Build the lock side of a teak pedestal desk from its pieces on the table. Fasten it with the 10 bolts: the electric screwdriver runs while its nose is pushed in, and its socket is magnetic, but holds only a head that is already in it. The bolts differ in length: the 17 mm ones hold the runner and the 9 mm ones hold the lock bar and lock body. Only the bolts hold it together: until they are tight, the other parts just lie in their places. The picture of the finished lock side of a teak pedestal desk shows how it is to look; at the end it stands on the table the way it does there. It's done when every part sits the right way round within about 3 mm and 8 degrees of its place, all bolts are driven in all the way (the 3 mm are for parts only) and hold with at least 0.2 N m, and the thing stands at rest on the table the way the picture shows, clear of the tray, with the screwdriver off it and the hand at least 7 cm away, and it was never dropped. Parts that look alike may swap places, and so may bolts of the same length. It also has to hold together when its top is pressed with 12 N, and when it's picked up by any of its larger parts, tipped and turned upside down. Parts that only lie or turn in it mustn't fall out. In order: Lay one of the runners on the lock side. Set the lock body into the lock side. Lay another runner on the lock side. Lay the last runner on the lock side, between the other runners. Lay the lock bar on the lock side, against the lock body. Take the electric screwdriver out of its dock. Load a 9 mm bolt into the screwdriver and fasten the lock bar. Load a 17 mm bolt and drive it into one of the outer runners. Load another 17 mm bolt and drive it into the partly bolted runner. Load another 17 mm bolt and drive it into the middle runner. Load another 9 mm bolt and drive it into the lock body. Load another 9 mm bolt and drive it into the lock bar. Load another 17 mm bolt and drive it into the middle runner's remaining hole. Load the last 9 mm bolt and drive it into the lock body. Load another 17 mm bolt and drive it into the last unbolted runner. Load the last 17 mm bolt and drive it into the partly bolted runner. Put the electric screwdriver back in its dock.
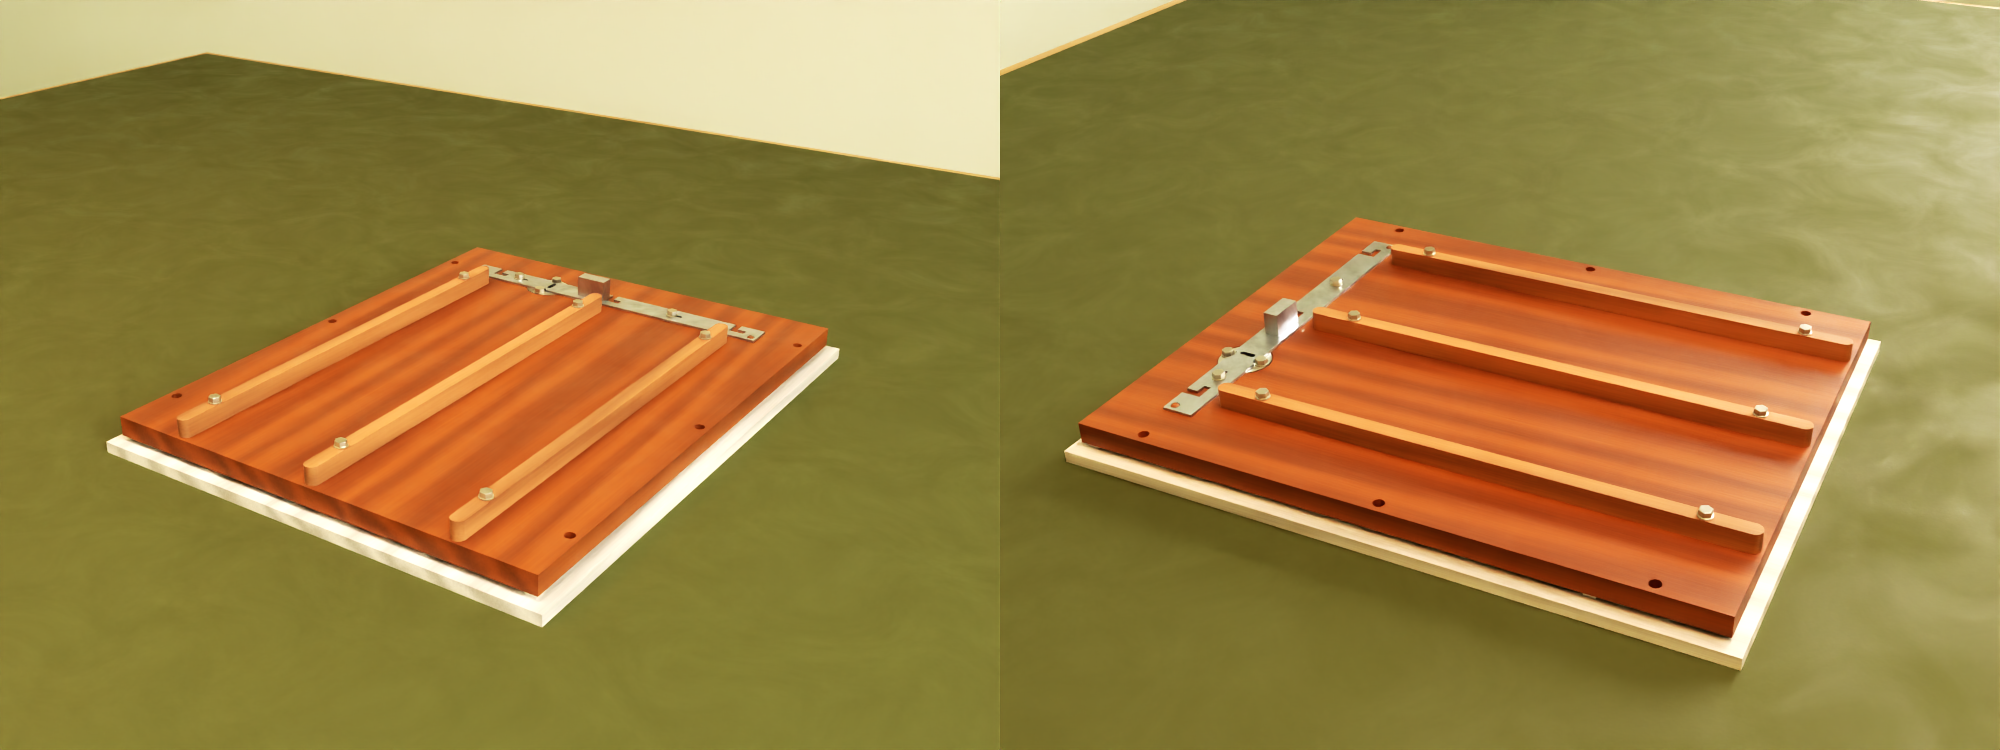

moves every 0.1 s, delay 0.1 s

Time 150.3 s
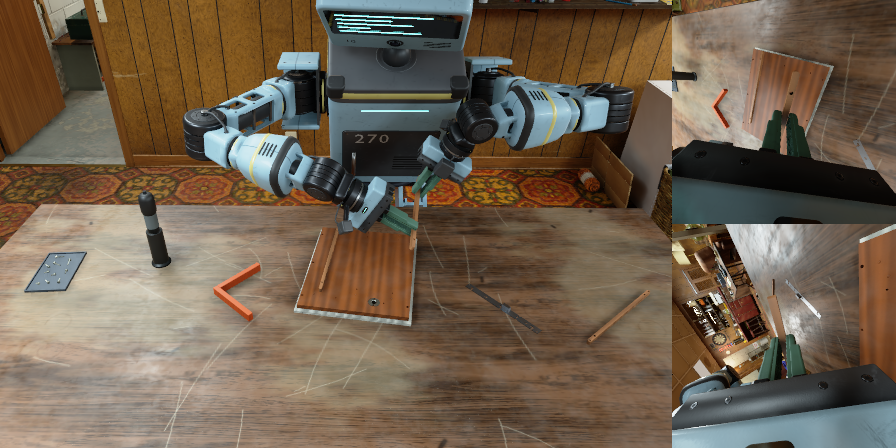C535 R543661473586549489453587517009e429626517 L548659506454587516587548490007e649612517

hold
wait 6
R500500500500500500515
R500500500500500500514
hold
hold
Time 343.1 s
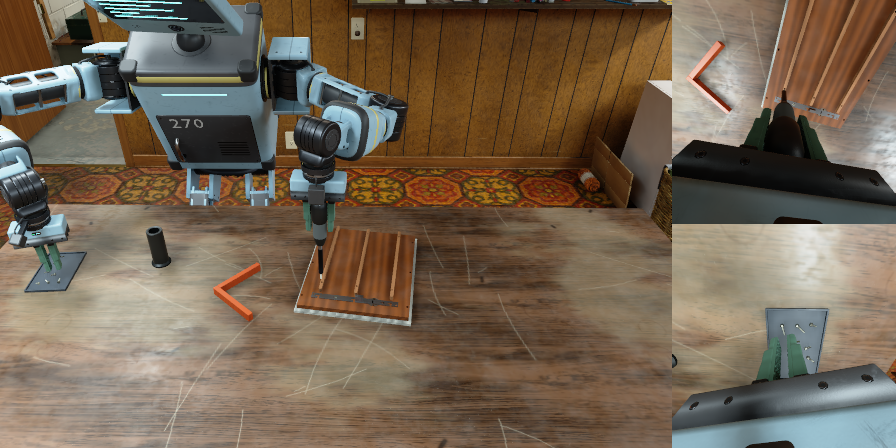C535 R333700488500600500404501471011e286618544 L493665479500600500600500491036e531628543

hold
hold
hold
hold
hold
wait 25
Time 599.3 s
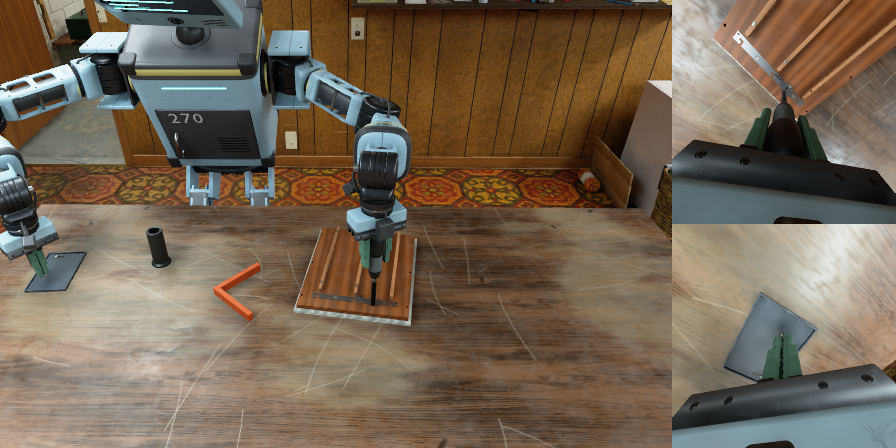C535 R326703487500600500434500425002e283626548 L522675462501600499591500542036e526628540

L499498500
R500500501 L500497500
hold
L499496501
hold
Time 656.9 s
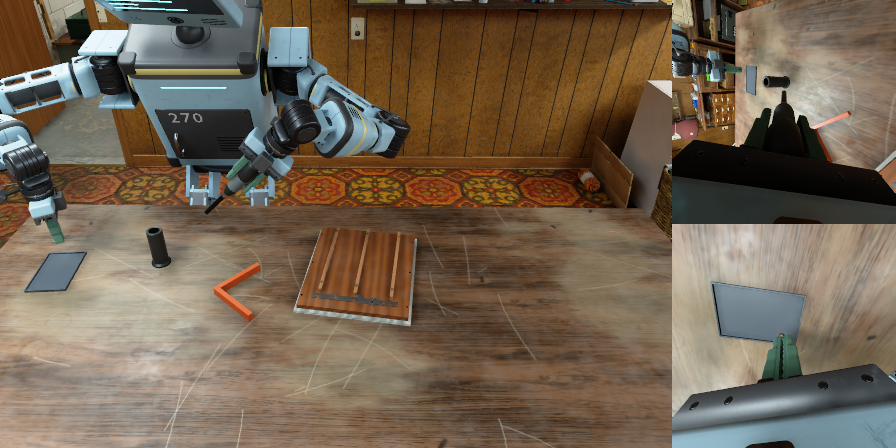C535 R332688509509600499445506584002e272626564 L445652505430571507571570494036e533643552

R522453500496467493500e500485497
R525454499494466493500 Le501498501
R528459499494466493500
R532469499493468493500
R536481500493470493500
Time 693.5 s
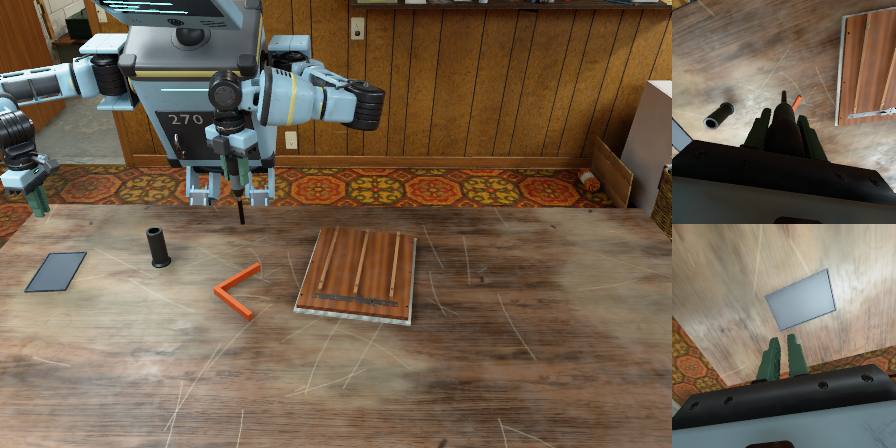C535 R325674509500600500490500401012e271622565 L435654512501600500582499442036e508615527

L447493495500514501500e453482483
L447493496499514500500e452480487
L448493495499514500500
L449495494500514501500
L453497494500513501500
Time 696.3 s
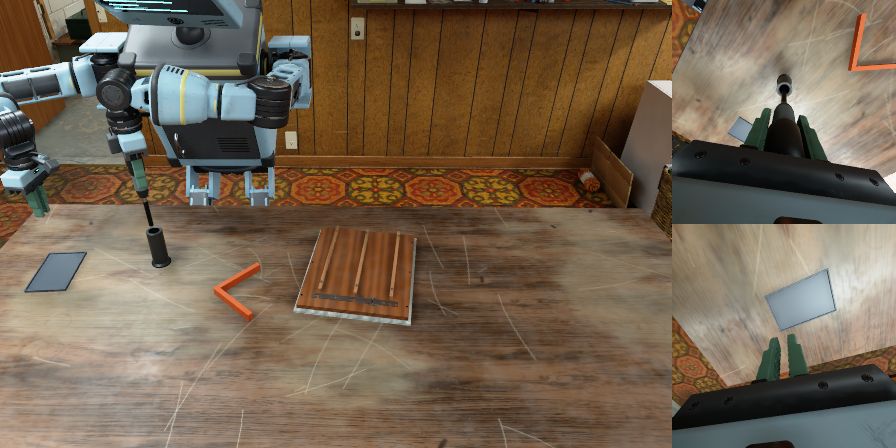C535 R325674509500600500490500401012e271622565 L389652506500600500550500413036e464609520

L501503501
L501510502
L502517502
L502521501
L501523500e502509499
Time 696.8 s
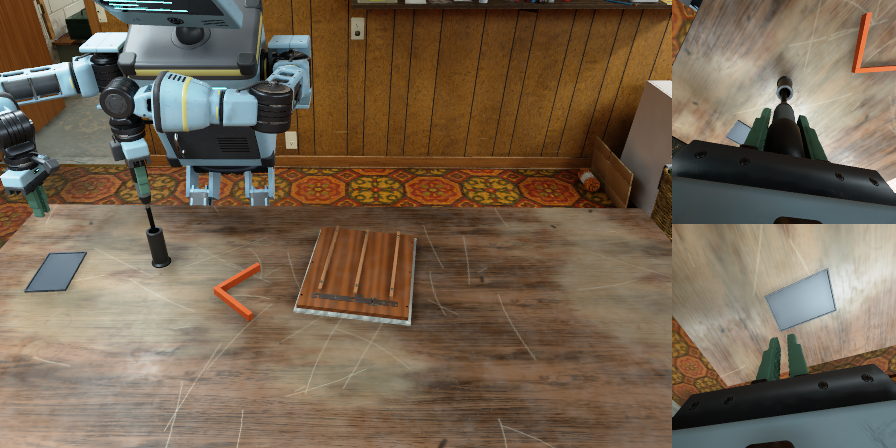C535 R325674509500600500490500401012e271622565 L390659507500600500550500413036e466613519

L500524500
L500524500
L500522501
L500519501
L500517501
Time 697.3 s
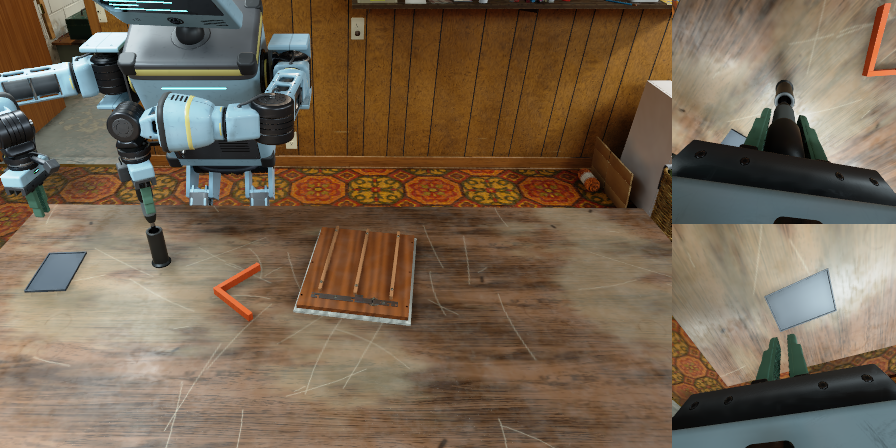C535 R325674509500600500490500401012e271622565 L390672507500600500550500413036e466619519

L500514501
L500510500
L500506500
L500502500
hold
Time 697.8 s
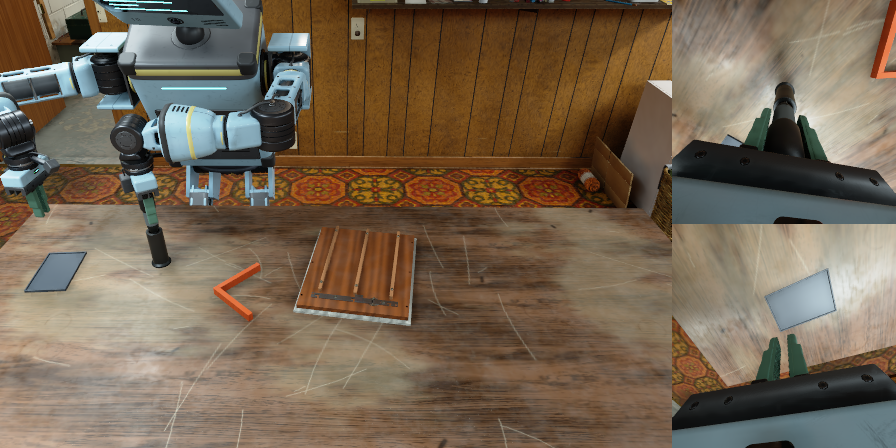C535 R325674509500600500490500401012e271622565 L390677507500600500550500413036e467622519

L500499500
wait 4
L500501500
L500502500
L500503500
L500503500
L500503500
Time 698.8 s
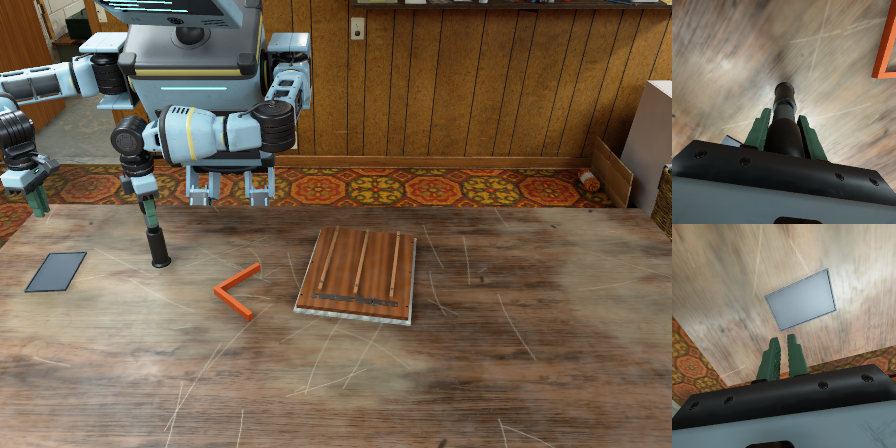C535 R325674509500600500490500401012e271622565 L390678507500600500550500413036e467623519

hold
L500498501
hold
hold
L500499501500500500500
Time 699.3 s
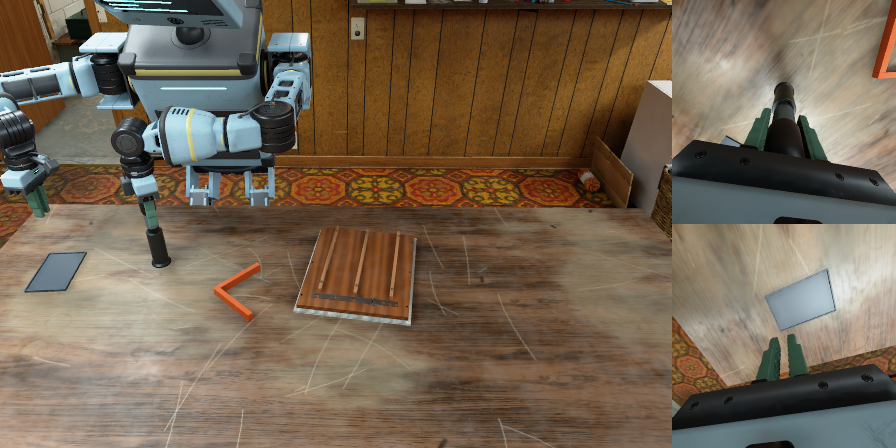C535 R325674509500600500490500401012e271622565 L390678507500600500550500413036e467623519

hold
hold
hold
L500500501500500500522
hold
hold
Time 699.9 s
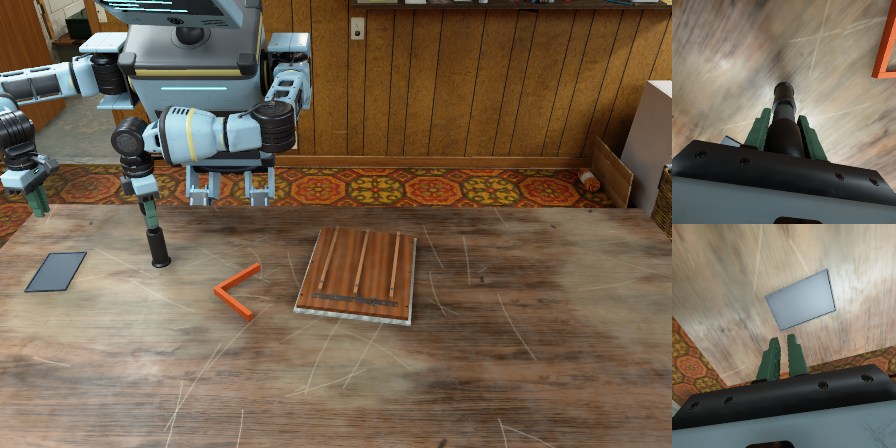C535 R325674509500600500490500401012e271622565 L390678507500600499550499413048e467623519

hold
L500499500
L500496500
L500490500
L500480500
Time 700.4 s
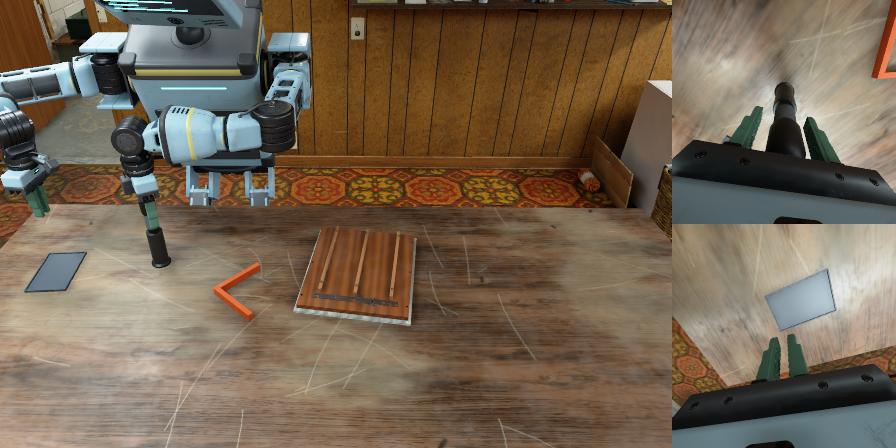C535 R325674509500600500490500401012e271622565 L390677507500600500550500413058e467622519

L499472500
L499469500
L499468500
L499469499
L500472499
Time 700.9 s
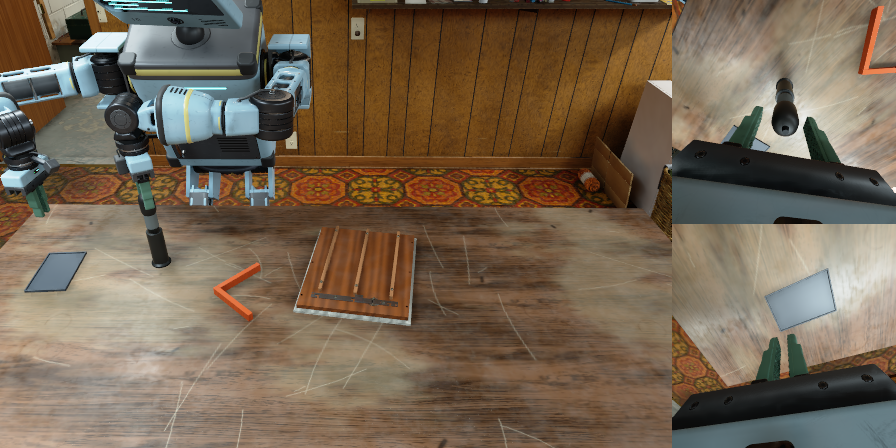C535 R325674509500600500490500401012e271622565 L390661507500600499550500413058e466613519

L500480500
L500487500
L500494500
hold
hold
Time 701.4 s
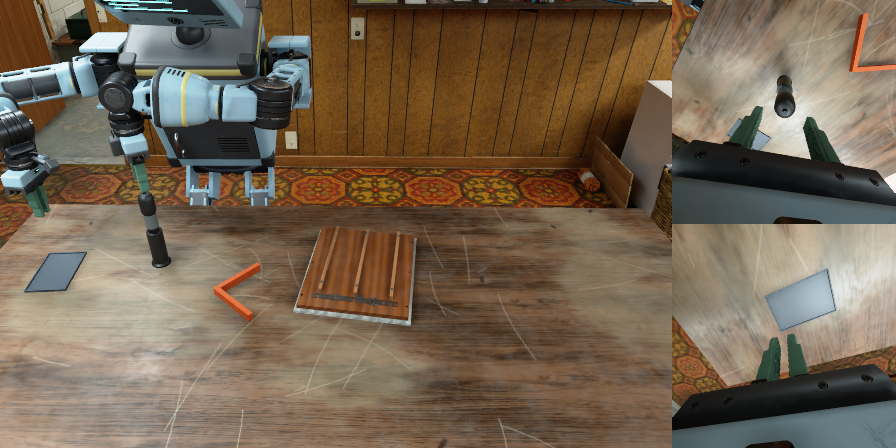C535 R325674509500600500490500401012e271622565 L390653507500600499550500413058e465610520

hold
hold
hold
hold
hold
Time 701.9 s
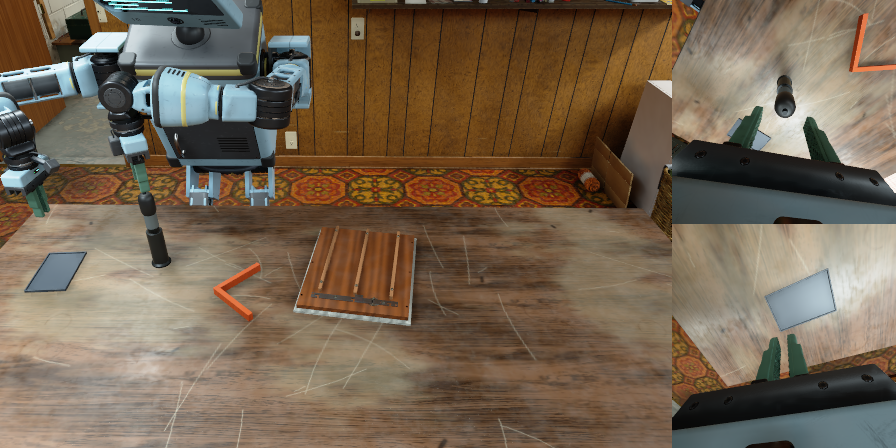C535 R325674509500600500490500401012e271622565 L390654507500600499550500413058e465610520

hold
hold
hold
hold
hold
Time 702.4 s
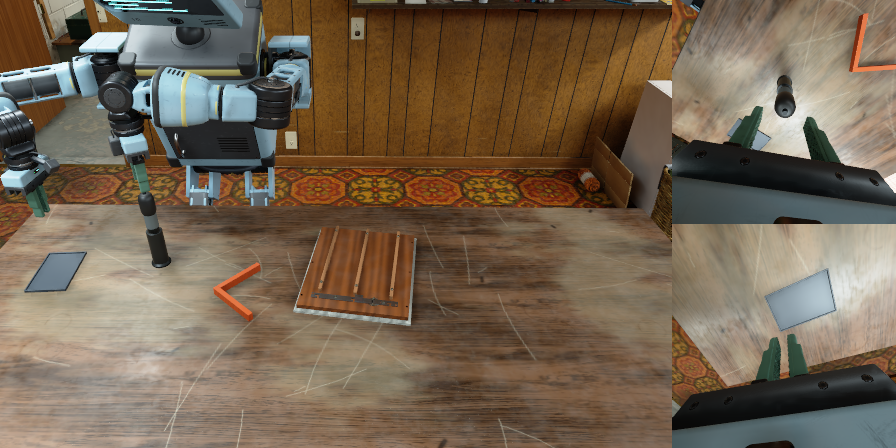C535 R325674509500600500490500401012e271622565 L390654507500600499550500413058e465610520

done
